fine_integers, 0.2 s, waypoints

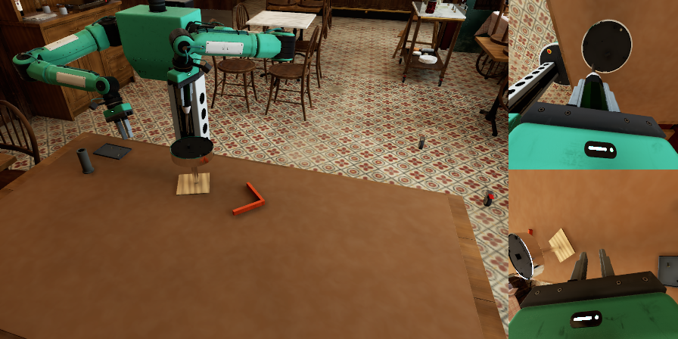R 501 45 178, 28 41 -87, 1 -90 -43, 24. L 476 315 359, -7 -10 -99, 97 -26 -4, 33. Base. Camera 1484 879 864, -78 -23 -59, -29 96 0
50061,4505,17763,-26760,785,-3909,2355,47564,31527,35898,24502,18917,-1840,3251,0,0,0

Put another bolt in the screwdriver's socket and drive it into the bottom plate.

49376,3266,16958,-26580,4654,-2744,2355,44704,33864,34876,24833,19176,-339,31,3,-52,1
